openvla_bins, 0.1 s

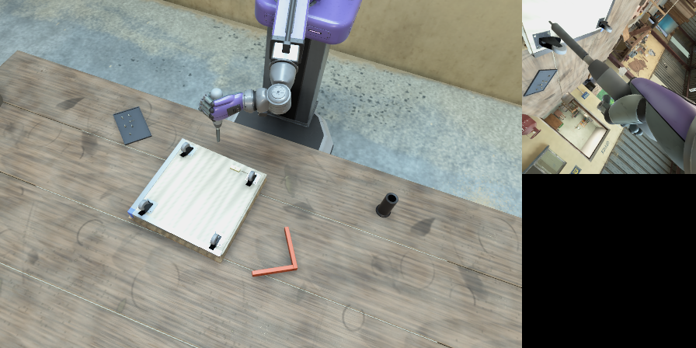R -175 -218 1124, -80 -50 33, -59 74 -32, 0, tips 36 65 102, 19 32 74, 6 29 74, -8 26 69, -19 27 70. Base. Camera 1107, 5 -53 -85

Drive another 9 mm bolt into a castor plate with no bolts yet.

142 137 124 130 124 121 1 128 128 128 128 128 128 128 128 128 128 128 128 128 128 128 128 128 128
